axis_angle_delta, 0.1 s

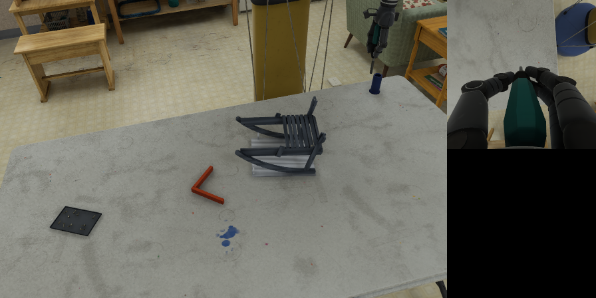R 593 143 256, 6 -12 -99, -96 27 -9, 18, tips 0 -24 176, 15 16 177, -15 18 177. Base. Camera 1867 -725 1038, -74 12 -66, 22 97 -7

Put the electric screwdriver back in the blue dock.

position: -3.2 4.1 -0.1; rotation: 0.32 0.95 0.00 2.2; gripper: 0.3; thumb: 0.0 2.1 -0.9; index: 0.0 -1.7 -0.8; middle: 0.0 -1.7 -0.7
